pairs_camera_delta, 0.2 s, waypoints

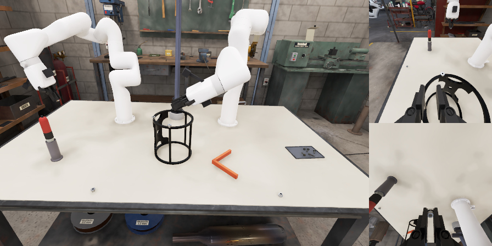R -638 -136 925, 33 84 44, 1 -46 89, 10. L -24 -76 738, -89 40 22, 1 -47 88, 21. Camera 559, 3 -88 -46

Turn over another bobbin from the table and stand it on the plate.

R: position x=+32 y=-15 z=-39 rotation rx=+0.2 ry=+3.1 rz=-5.8 grip=-10 | L: position x=+11 y=-7 z=+2 rotation rx=+0.0 ry=-6.6 rz=+12.6
